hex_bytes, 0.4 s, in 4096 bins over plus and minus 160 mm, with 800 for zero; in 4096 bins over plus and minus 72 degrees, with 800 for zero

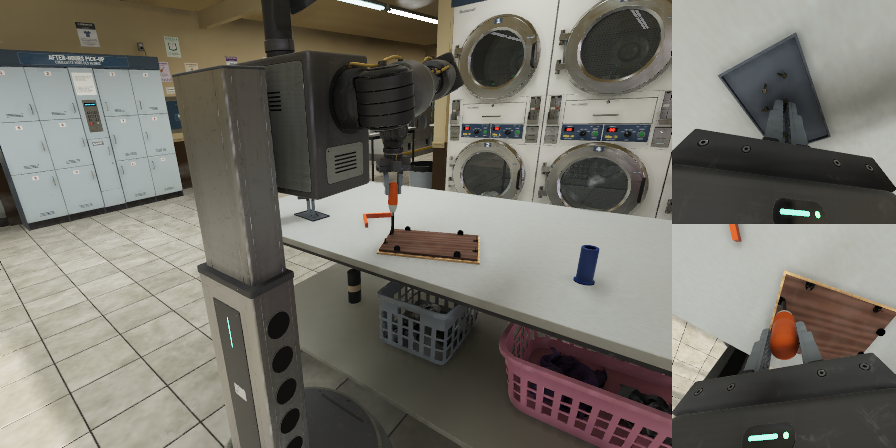R 187 312 1239, -1 100 0, 99 1 15, 34. L -136 477 1559, 0 100 0, -100 0 -4, 5. Base. Camera 492, -2 32 95, 100 5 0

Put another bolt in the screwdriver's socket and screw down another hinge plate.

800800800800800800C7C800800800800800800FEF800800800
